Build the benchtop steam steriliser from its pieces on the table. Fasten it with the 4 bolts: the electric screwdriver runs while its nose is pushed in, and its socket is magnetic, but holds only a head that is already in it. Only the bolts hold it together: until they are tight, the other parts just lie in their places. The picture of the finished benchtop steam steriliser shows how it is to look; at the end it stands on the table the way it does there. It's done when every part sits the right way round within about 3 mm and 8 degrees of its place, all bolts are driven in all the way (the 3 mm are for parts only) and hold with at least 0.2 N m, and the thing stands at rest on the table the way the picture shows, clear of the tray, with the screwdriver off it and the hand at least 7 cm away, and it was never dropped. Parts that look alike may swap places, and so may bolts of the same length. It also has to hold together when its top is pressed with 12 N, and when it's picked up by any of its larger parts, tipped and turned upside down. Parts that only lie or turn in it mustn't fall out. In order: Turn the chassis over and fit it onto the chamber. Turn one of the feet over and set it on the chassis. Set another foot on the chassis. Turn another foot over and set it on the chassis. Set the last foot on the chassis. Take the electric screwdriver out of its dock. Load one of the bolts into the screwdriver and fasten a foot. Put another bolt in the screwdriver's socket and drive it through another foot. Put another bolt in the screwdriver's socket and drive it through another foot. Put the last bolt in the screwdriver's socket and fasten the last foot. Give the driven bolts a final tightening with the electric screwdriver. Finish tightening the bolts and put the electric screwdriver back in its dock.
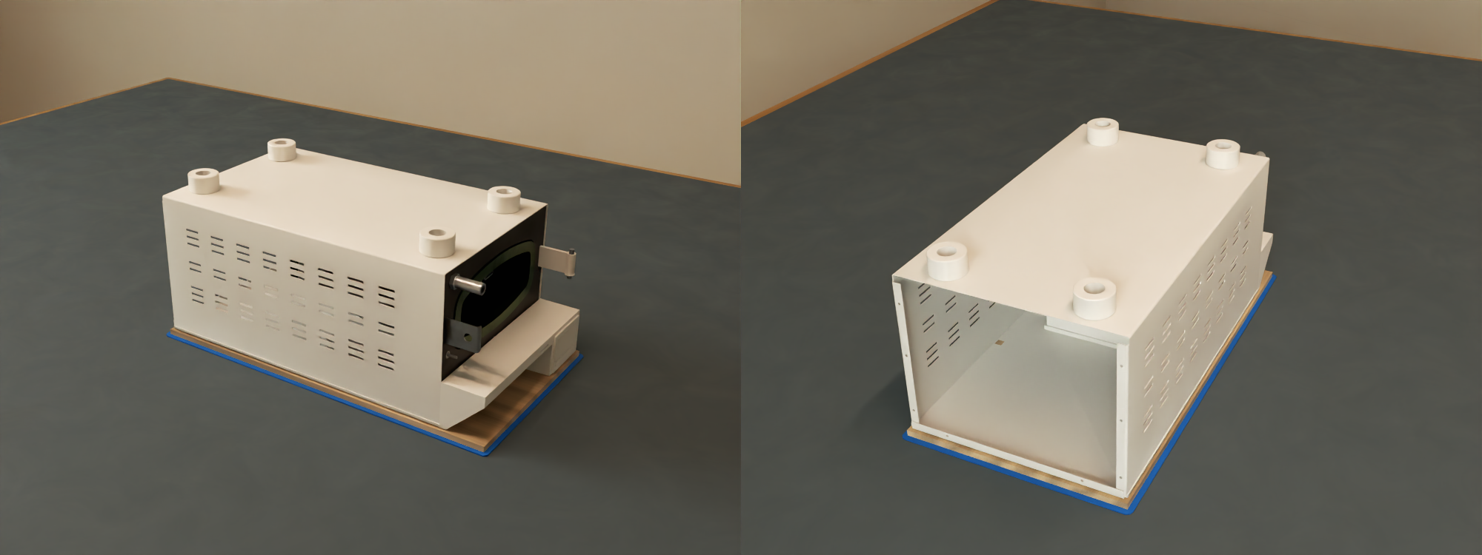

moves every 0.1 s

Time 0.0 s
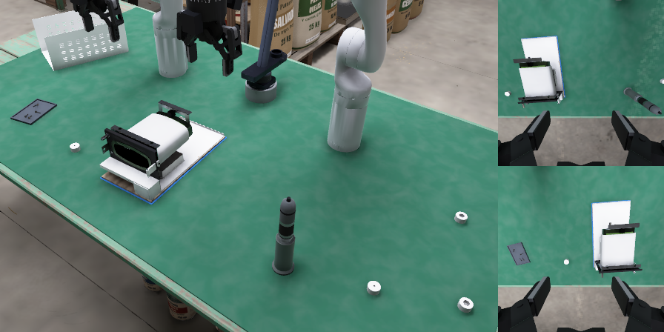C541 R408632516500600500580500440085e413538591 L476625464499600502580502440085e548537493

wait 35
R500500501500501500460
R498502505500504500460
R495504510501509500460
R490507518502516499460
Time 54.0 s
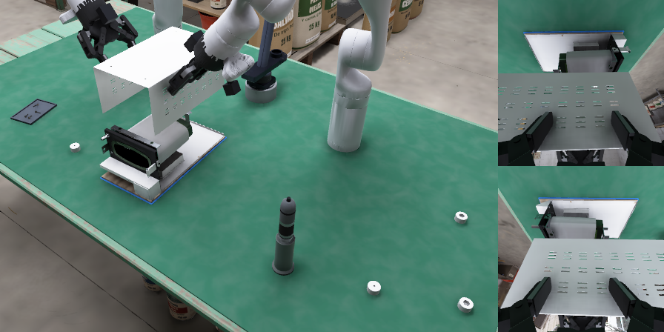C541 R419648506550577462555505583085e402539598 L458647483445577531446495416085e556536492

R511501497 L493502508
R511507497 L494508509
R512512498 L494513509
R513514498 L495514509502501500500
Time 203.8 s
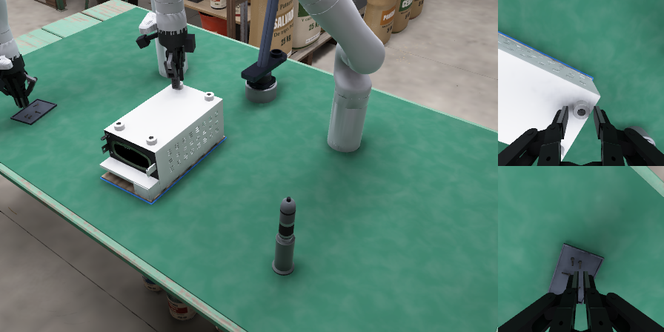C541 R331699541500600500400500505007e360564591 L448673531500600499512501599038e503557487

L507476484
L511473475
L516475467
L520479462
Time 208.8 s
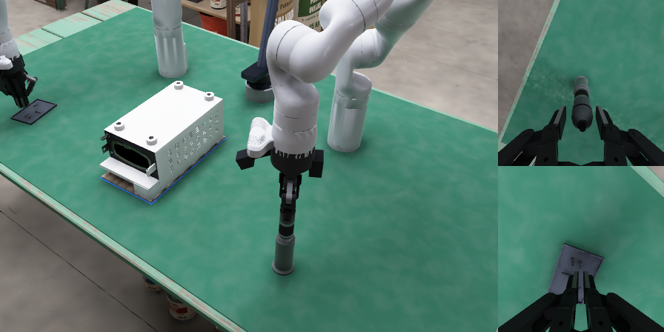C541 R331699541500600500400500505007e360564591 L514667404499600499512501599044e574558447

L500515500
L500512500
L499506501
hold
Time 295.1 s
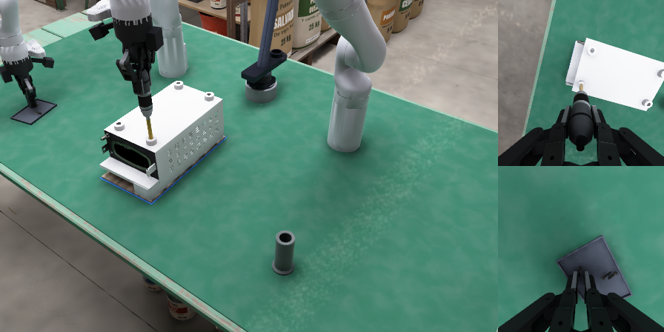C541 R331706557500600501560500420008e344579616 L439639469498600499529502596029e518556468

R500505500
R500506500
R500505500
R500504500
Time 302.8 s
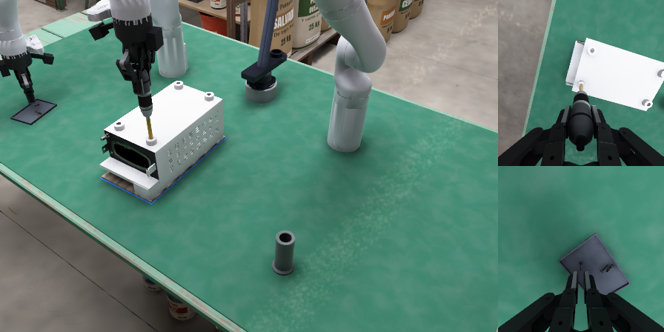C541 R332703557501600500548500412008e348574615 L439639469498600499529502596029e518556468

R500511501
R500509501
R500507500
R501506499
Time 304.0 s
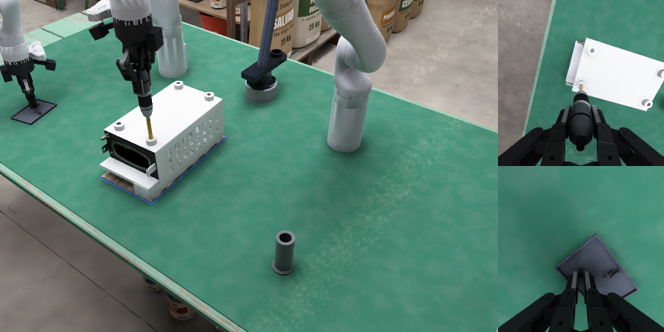C541 R332707557500600500546500411008e347575612 L439639469498600499529502596029e518556468

Re502497493
hold
R500503500500500500492
hold
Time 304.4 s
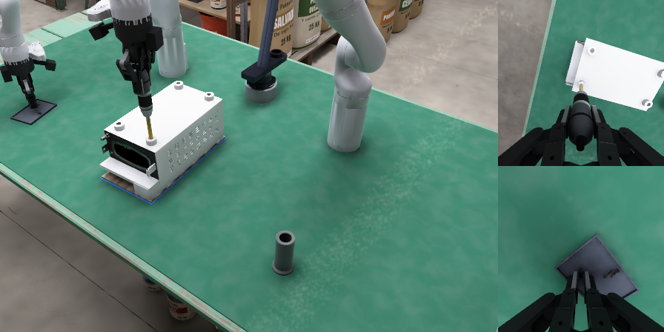C541 R332707557500600500545500411008e348574611 L439639469498600499529502596029e518556468

hold
hold
hold
R501501498
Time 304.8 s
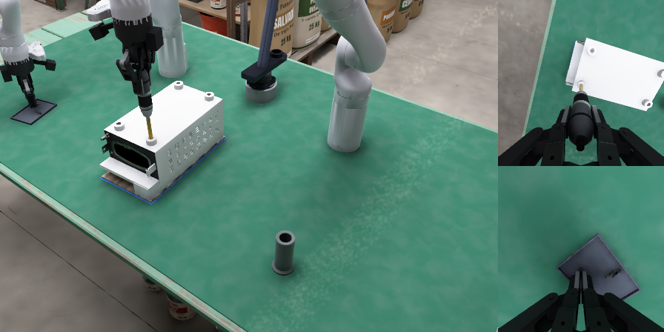C541 R332707558500600501545501411001e348574611 L439639469498600499529502596029e518556468

R502498499
R501494499
R500489499
R499484499
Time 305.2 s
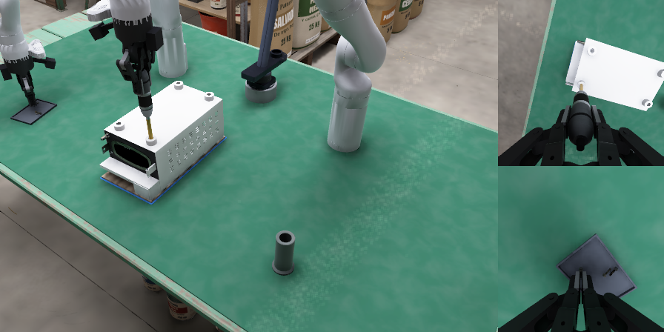C541 R332705557500600500546500411001e349572611 L439639469498600499529502596029e518556468

R500484500
R499488500
R500493499
hold
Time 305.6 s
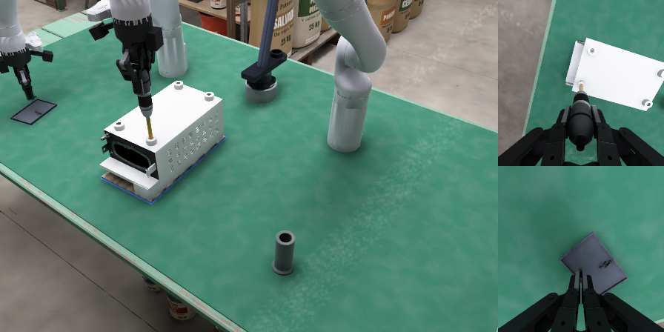C541 R332700557500600500545500411001e351570613 L439639469498600499529502596029e518556468

R500500500
hold
hold
hold
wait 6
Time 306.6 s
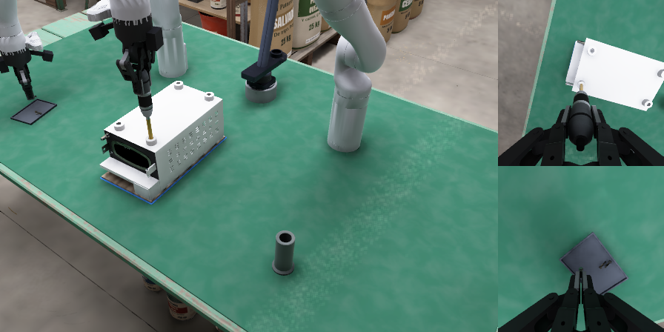C541 R332700557500600500546500411001e351570613 L439639469498600499529502596029e518556468

hold
hold
hold
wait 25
R501495499499501498500 L501503500
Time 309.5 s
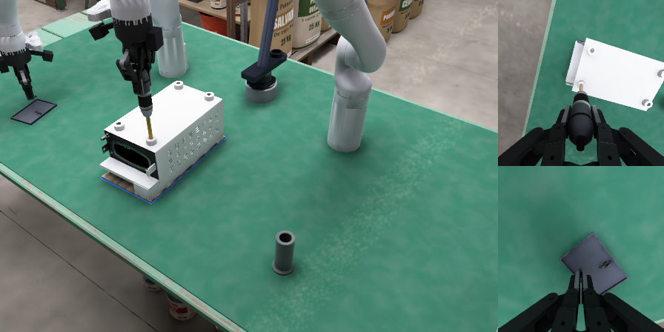C541 R332700557500600500546500411001e351570613 L439639469498600499529502596029e518556468

R504489498498503496500 L501500500
R509480496496506493500 L501493501
R516473492494509490500 L500486502
R523470487492512487500 L499475508
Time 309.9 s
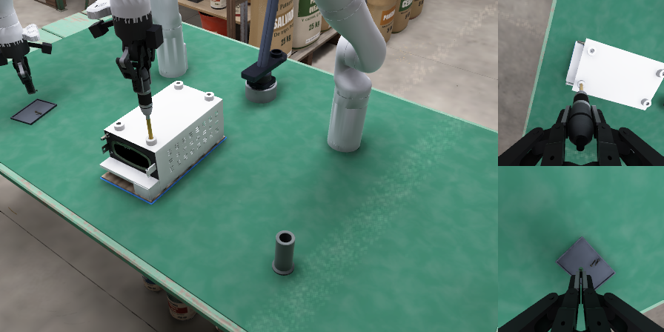C541 R336692555509599494538491408001e353569618 L439637469498600499529502596029e518555468

R532471483491513484500 L497464514
R539474481492514482500 L496464523
R544476480492514482500 L495465531
R548481479493513481500 L493469540
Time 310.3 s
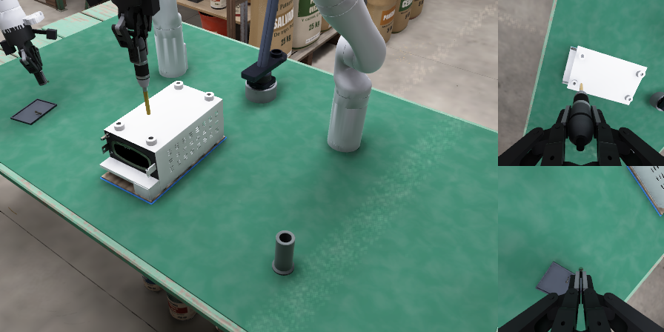C541 R350682548526595481518476405001e354568626 L438624476499600499529501596029e515553475

R548485478493513480500 L490474543
R548489477494513480500 L489481543
R548490477495512480500 L489487544
R549491477495511479500 L491494538
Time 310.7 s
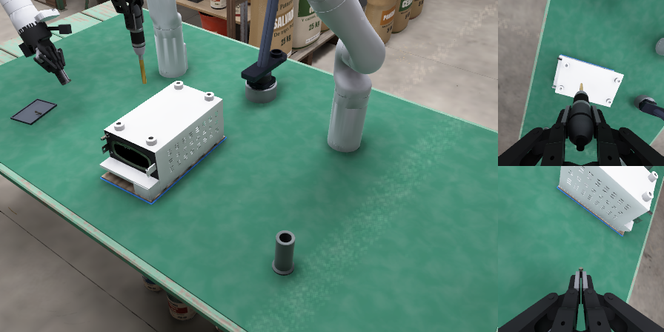C541 R373675537548581466489467406001e352572629 L433613496499600499529502596029e508554485

R548491477496511478500 L493499529
R548492477497511478500 L496502516
R549492477497510478500 L499502508
R549493477497509478500 L500501503
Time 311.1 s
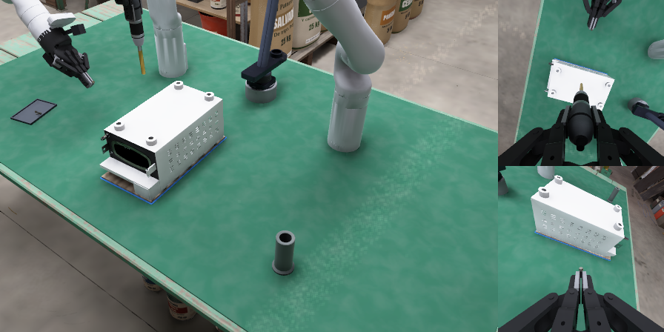C541 R393670527564562454465470411001e344582631 L431614505499600498529502596029e505554489

R548493477498508478500
R548492476498507477500
R548490477499507477500
R546490478500506477500
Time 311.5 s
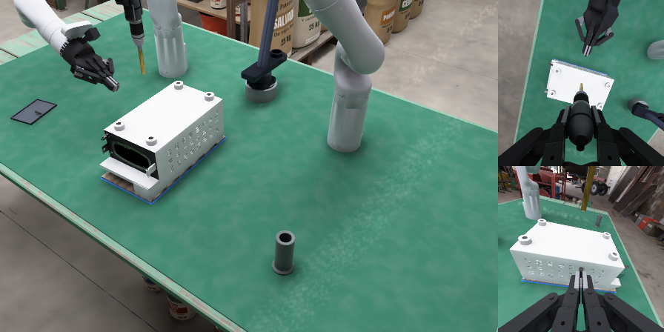C541 R412666516575539446448483416001e334600627 L431614505499600499529502596029e505554489

R545490479500505478500
R539491482499504481500
R531492486500503485500
R520495492500502490500
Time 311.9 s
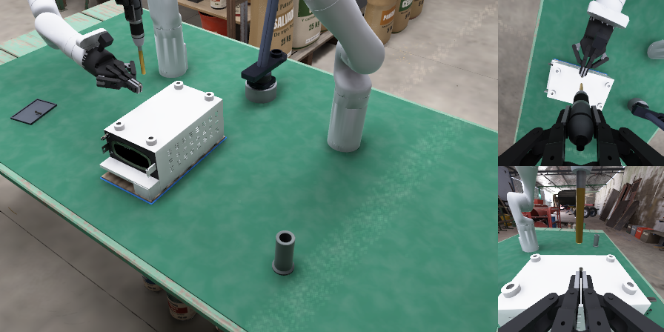C541 R427662509579519442441496419001e327623620 L431614505499600499529502596029e505554489

R511497497500501495500
R505499499
hold
hold
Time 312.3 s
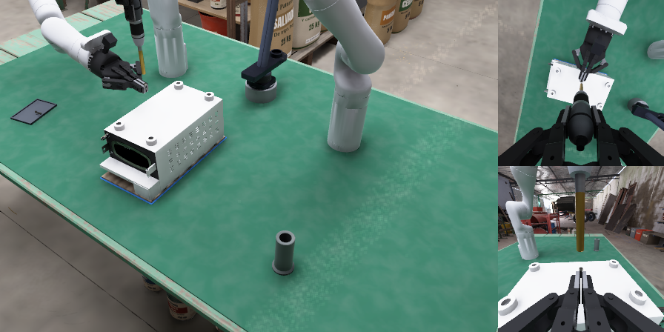C541 R431661508579514441440500420001e326628618 L431614505499600499529502596029e505554489

hold
hold
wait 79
L500503500
L499509500
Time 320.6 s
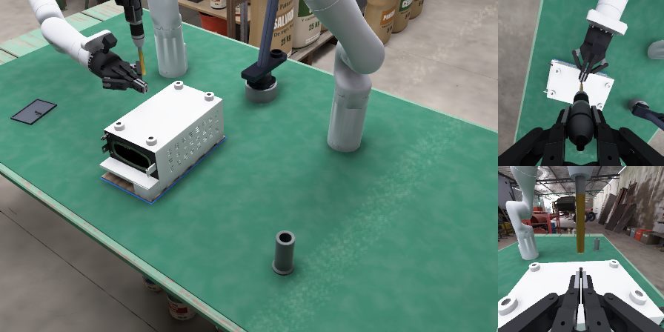C541 R431661508579514441440500420001e326628618 L431615505499600499529502596029e506554489

L499513500
L499514500e501502493
L500512500
R500499500 L501508499
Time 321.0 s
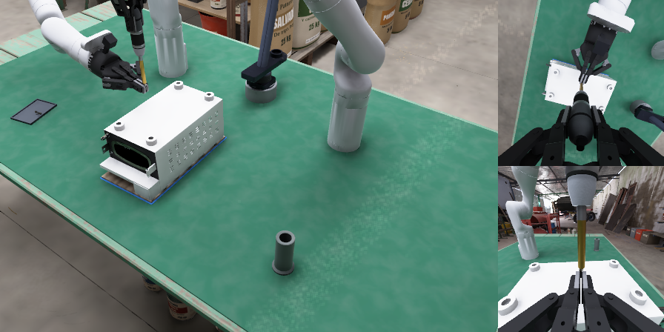C541 R431661508579514441440500420001e326628618 L431621505499600498529502596029e506555487

L502504500
hold
L500502501
L499502501
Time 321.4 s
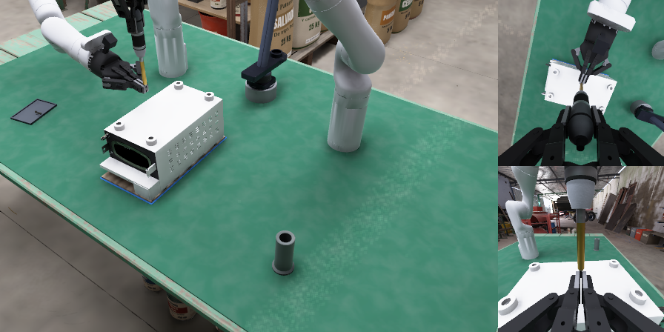C541 R431661508579515441440500420001e326627618 L431621505498600498529502596029e507554486

R500499500499500499500 L498502500
L499502498
hold
L501502500
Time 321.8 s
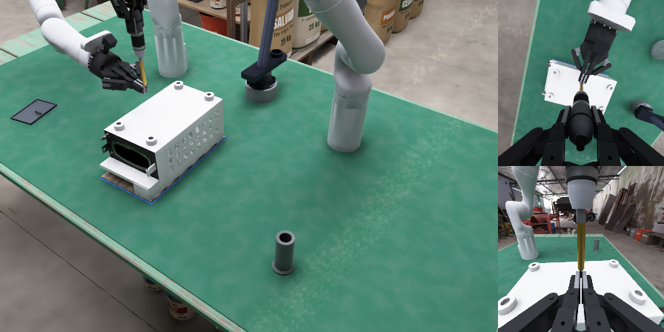C541 R431661508579514441440500420001e326628618 L431621505499600499529501596029e506555486

L501503501
L500504501
L499506500
L500508500
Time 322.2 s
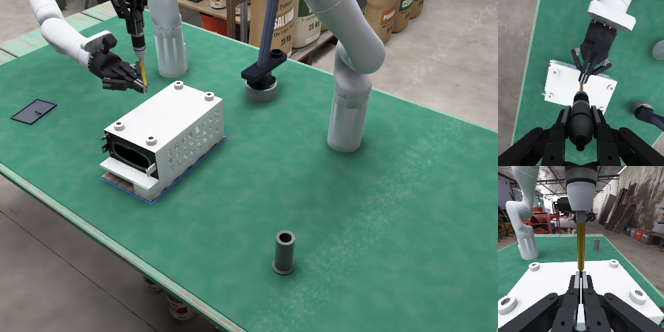C541 R431661508579514441440500420001e326628618 L431622505498600498529502596029e506554486

L500508500
L500507500
L500504499
L500501499
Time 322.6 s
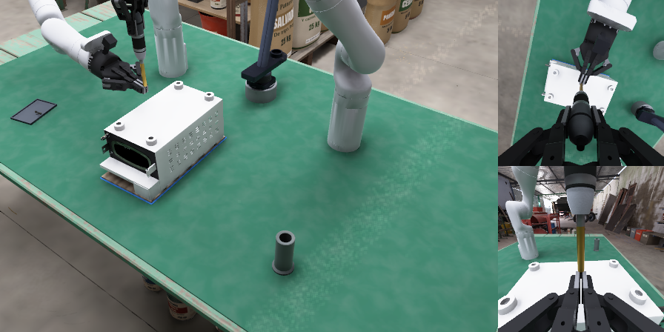C541 R431661508579514441440500420001e326628618 L431622505498600498529502596029e507554486

L500500499
L500499500
hold
hold
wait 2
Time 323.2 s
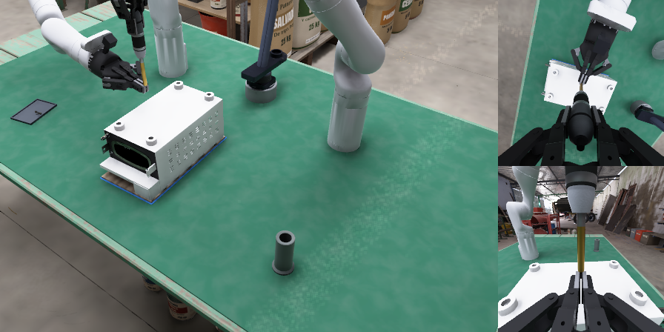C541 R431661508579514441440500420001e326629619 L431622505498600499529502596029e507554486

hold
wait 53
R500500500500500500514
R500500500500500500508
hold
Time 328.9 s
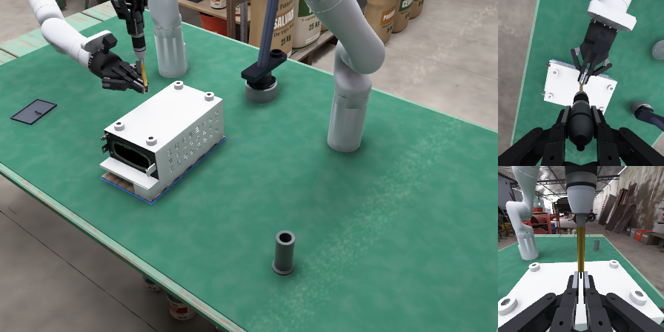C541 R431661508579514441440500420015e326629618 L431622505499600499529502596029e507554486

hold
R498500501
R495500504501500500500
R490499508503501500486 L499498500
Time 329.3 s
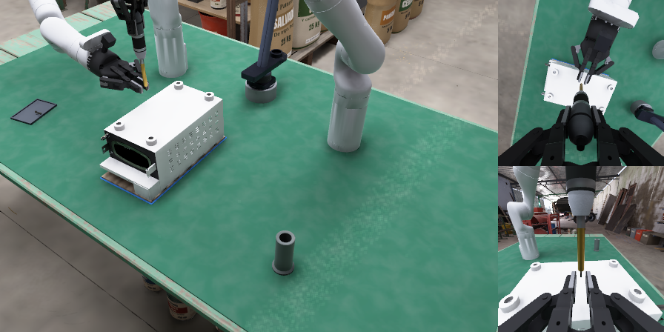C541 R429661509579514441440501420008e326628620 L431622505499600499529502596029e506554486

R485498512506501499500e505474516 L499498499
R480498515510502498500 L497500495
R475499515516504497500 L493502489
R473500515521505497500 L488504481
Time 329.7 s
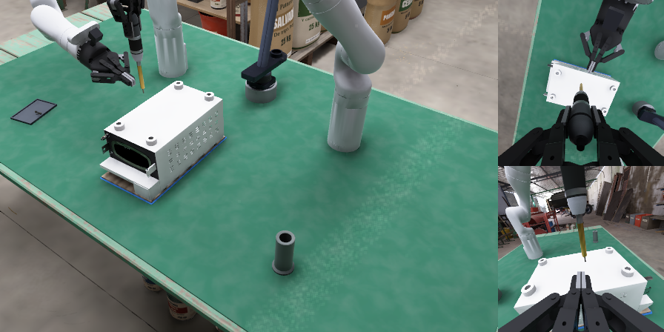C541 R420660514577523440437517425000e330613627 L429623502499600498529502596029e505555486

R473500515524505497500 L482505473
R473501514525506496500 L479508467
R473502514525508496500 L480512465
R473503514525509497500 L482513470
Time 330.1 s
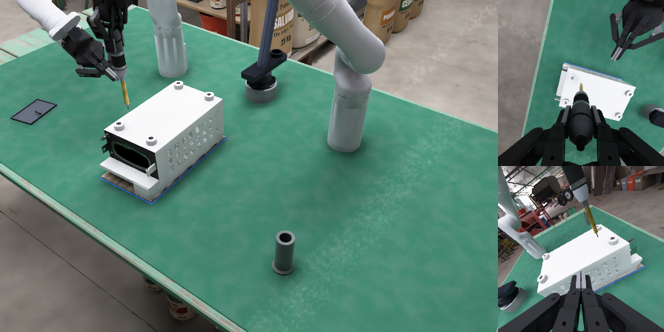C541 R409660520573539444431545443000e341587628 L421627488499600499529501596029e498562482

R472504513525510497500 L486513478
R472505512525511497500 L491511486
R472506511524512498500 L495507493
R473507511523513498500 L497502498
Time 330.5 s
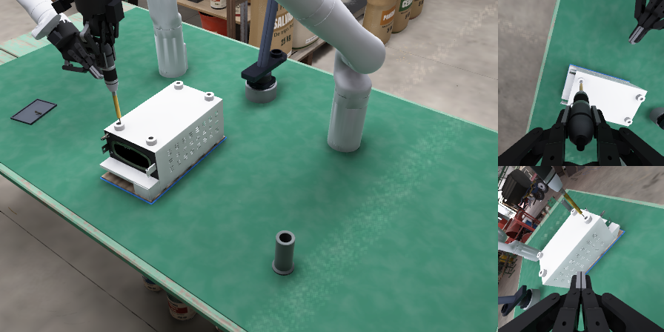C541 R397663524565556449427563475000e354568623 L417631483499600499529501596029e494567480

R473508512523513498500 L499499500
R473508512523514499500
R473509511522515499500
R473509510521516500500
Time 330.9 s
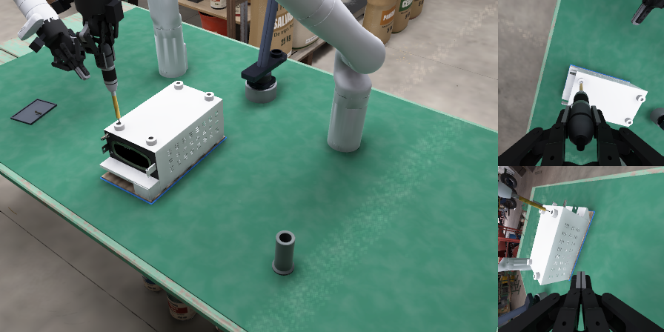C541 R385667528557569456427567512000e364558616 L417631483499600499529502596029e494567480

R472510510521517500500
R472510509520517501500
R472512510520518502500
R474512510519519502500
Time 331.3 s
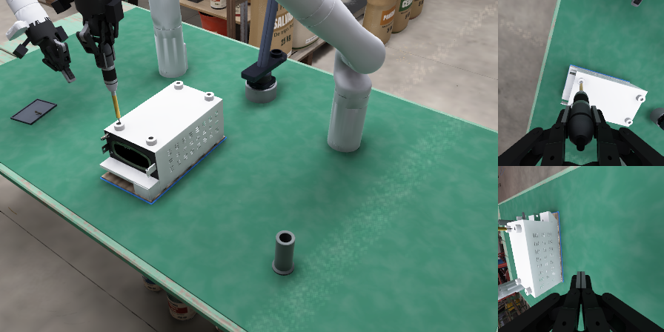C541 R372672532546582465435558549000e370553608 L417631483499600499529502596029e494567480

R473512509518520502500
R473512508517520503500
R473512508517520504500
R474513509516521505500
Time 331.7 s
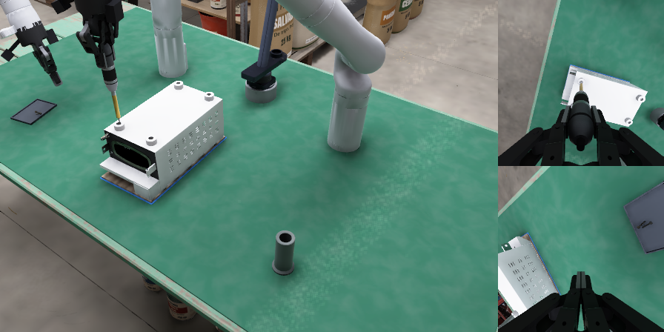C541 R360678536533591474453540579000e375551599 L417631483499600499529502596029e494567480

R474514509515522505500
R474515509514522505500
R474517508514522506500
R475518508513522507500
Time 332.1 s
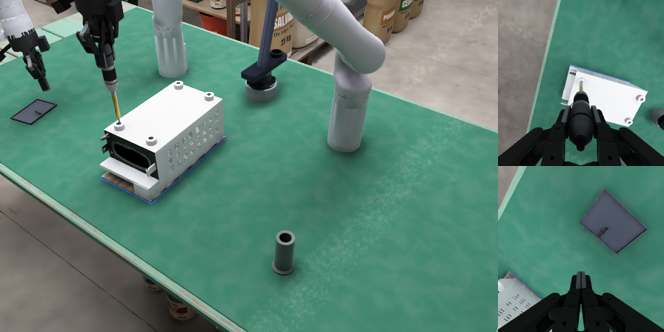C541 R348685540520597484480520596000e377551590 L417631483499600499529502596029e494567480

R477520506512522507500
R479522507511523508500e507506467
R481523505510522508500
R485521504509520508500
